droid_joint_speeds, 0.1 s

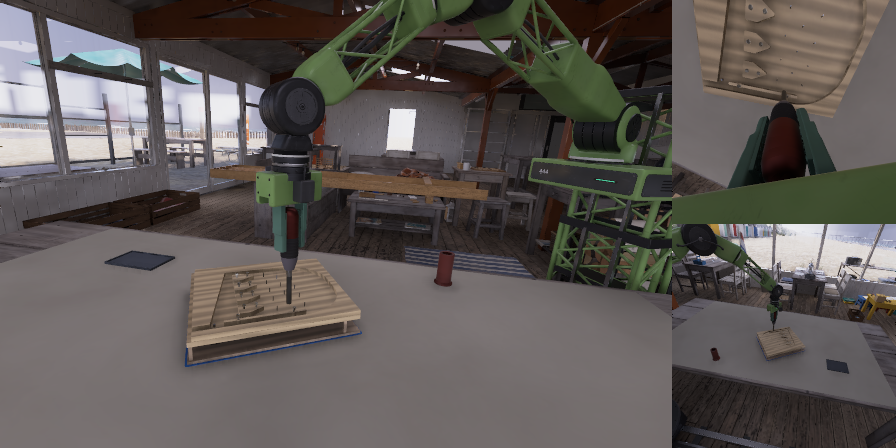R joints -15 66 64 1 50 70, 1054 273 173, 0 1 -100, -83 -56 0, 32. Torso joints 816. Base. Camera 1117 843 379, -24 -93 -26, -97 24 5

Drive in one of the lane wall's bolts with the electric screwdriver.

[-0.02, -0.01, 0.05, 0.00, -0.04, 0.01, 1.00, 0.000, 0.000, 0.000, 0.00]
